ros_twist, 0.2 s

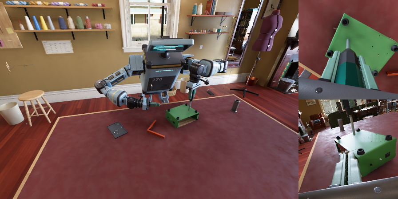R 421 -131 125, 20 98 -9, 98 -20 0, 2. L 493 100 205, 0 0 -100, 48 -88 0, 31. Base. Camera 1260 -399 688, -84 20 -51, 23 97 0

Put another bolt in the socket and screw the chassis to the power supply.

right_twist: {linear: {x: 0.000, y: 0.000, z: 0.000}, angular: {x: 0.00, y: 0.00, z: 0.00}}
right_gripper: {position: 0.005}
left_twist: {linear: {x: 0.006, y: -0.001, z: 0.011}, angular: {x: 0.00, y: 0.00, z: 0.00}}
left_gripper: {position: 0.015}
cmd_vel: {linear: {x: 0.000, y: 0.000}, angular: {z: 0.00}}
